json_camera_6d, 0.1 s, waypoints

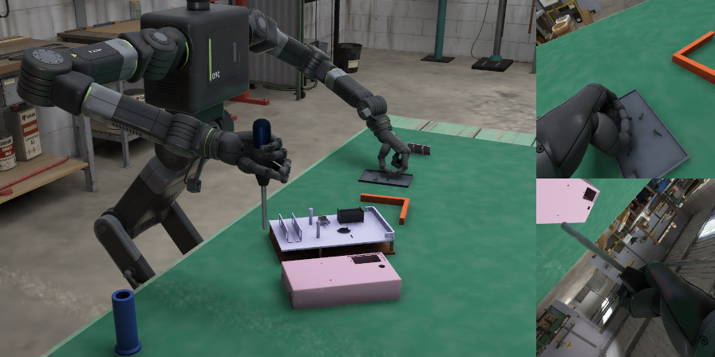R 19 -6 1210, 51 39 -77, 85 -9 52, 0, tips 16 48 122, 23 58 124, 5 52 124, -10 37 75, -22 36 73. L 369 -7 1939, -17 98 6, -87 -18 47, 0, tips 18 -39 106, 19 -52 108, 7 -45 63, -10 -43 56, -22 -42 51. Base. Camera 719, -1 -93 -37
{"right": {"position": [0.019, -0.006, 1.210], "rotation": [-0.134, 0.919, 0.372, 0.848, -0.088, 0.523], "gripper": 0.000, "thumb": [0.016, 0.048, 0.122], "index": [0.023, 0.058, 0.124], "middle": [0.005, 0.052, 0.124], "ring": [-0.010, 0.037, 0.075], "little": [-0.022, 0.036, 0.073]}, "left": {"position": [0.369, -0.007, 1.939], "rotation": [-0.469, -0.028, -0.883, -0.867, -0.177, 0.467], "gripper": 0.000, "thumb": [0.018, -0.039, 0.106], "index": [0.019, -0.052, 0.108], "middle": [0.007, -0.045, 0.063], "ring": [-0.010, -0.043, 0.056], "little": [-0.022, -0.042, 0.051]}, "base": [0.000, 0.000, 0.000]}

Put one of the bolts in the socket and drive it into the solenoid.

{"right": {"position": [0.047, -0.022, 1.248], "rotation": [-0.140, 0.920, 0.367, 0.844, -0.082, 0.530], "gripper": 0.000, "thumb": [0.016, 0.052, 0.121], "index": [0.023, 0.057, 0.123], "middle": [0.005, 0.049, 0.123], "ring": [-0.010, 0.041, 0.066], "little": [-0.021, 0.039, 0.059]}, "left": {"position": [0.363, -0.030, 1.907], "rotation": [-0.467, -0.126, -0.875, -0.847, -0.222, 0.484], "gripper": 0.000, "thumb": [0.020, -0.053, 0.097], "index": [0.022, -0.039, 0.098], "middle": [0.007, -0.044, 0.063], "ring": [-0.010, -0.043, 0.057], "little": [-0.021, -0.042, 0.051]}, "base": [0.000, 0.000, 0.000]}
